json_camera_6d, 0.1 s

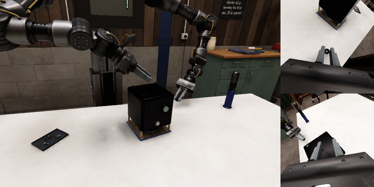R 29 -64 626, 79 56 24, -1 41 -91, 34. L 217 28 932, -57 77 -29, -78 -40 47, 17. Base. Camera 447, 2 -92 -40
{"right": {"position": [0.029, -0.064, 0.626], "rotation": [0.608, -0.723, -0.328, -0.006, 0.409, -0.912], "gripper": 0.034}, "left": {"position": [0.217, 0.028, 0.932], "rotation": [-0.248, -0.495, -0.833, -0.785, -0.401, 0.472], "gripper": 0.017}, "base": [0.000, 0.000, 0.000]}

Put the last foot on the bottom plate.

{"right": {"position": [0.058, -0.099, 0.661], "rotation": [0.469, -0.814, -0.343, 0.040, 0.408, -0.912], "gripper": 0.034}, "left": {"position": [0.216, 0.010, 0.911], "rotation": [0.105, -0.486, -0.867, -0.803, -0.555, 0.215], "gripper": 0.000}, "base": [0.000, 0.000, 0.000]}
